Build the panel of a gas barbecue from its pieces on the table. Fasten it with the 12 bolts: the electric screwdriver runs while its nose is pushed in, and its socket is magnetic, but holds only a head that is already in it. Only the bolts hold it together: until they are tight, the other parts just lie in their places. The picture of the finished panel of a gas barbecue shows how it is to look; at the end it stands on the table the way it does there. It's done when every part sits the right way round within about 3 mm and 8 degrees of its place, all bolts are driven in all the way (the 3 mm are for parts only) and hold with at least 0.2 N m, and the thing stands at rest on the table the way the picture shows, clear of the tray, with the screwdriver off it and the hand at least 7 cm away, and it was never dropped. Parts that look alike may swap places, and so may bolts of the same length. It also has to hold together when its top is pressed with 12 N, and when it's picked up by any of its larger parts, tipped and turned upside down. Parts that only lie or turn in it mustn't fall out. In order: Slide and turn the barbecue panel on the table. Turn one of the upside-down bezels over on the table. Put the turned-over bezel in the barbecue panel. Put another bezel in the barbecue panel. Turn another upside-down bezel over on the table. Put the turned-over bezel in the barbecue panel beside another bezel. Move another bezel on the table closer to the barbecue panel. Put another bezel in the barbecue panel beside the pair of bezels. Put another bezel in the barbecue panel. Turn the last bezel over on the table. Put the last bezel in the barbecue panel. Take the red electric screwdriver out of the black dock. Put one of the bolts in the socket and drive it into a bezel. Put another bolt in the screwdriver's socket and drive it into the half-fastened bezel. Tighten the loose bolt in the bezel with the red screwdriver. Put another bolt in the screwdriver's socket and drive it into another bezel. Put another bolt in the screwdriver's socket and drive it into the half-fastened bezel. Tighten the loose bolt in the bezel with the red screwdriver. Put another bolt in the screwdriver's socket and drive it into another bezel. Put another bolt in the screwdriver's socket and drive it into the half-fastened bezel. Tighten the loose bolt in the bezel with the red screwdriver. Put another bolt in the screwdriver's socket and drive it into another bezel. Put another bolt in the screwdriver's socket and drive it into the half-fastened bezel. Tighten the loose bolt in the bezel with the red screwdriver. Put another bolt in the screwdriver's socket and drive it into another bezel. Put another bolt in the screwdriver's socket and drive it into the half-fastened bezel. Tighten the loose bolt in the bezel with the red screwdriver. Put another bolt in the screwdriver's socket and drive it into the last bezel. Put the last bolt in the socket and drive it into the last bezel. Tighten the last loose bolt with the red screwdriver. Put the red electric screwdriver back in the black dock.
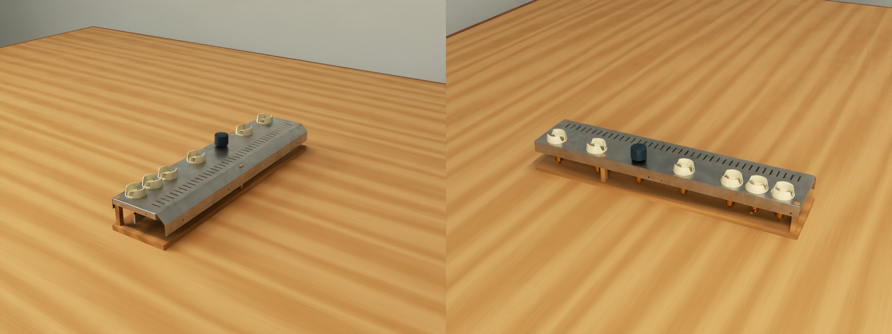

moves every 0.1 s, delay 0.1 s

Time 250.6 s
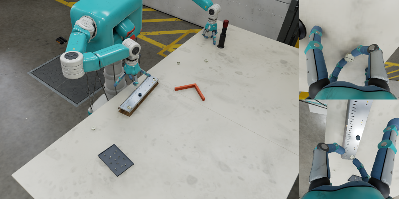C544 R482738527500600500542500409030t500478611i595500610m500522611r404500608e423678485 L611771688500600500405500468018t500516610i580500620m500485610r421500620e553693725

Lt500497499i498500501m500504498r502500501
Lt500499500i499500500m500501500r501500500
Lt500501500i501500500m500499500
Lt500503499i500500501m500498499r501500500
